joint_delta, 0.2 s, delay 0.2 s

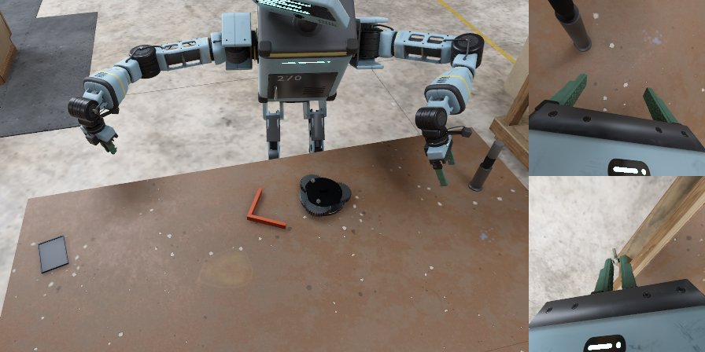R joints 93 84 -60 62 -92 100 8, 375 -709 94, -15 9 -98, 51 86 0, 14. L joints 144 58 -123 105 -112 81 -73, 559 436 116, 27 43 -86, 85 -53 1, 101. Torso joints 343. Base. Camera 1457 -193 1078, -69 2 -73, 4 100 -1

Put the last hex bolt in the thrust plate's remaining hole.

R501498500498499501499486 L500500501498503498497500 B501542471
